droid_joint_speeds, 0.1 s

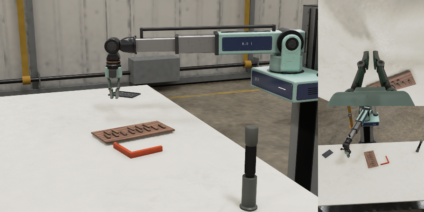R joints 21 89 154 157 0 -89 -89, 771 -273 88, 0 0 -100, -93 37 0, 12. Torso joints 600. Base. Camera 1272 1816 601, -31 -91 -26, -95 33 -1

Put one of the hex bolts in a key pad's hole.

[0.29, 0.00, 0.024, 0.025, -0.01, -0.08, -0.07, 0.88, 0.000, 0.000, 0.000, 0.00]
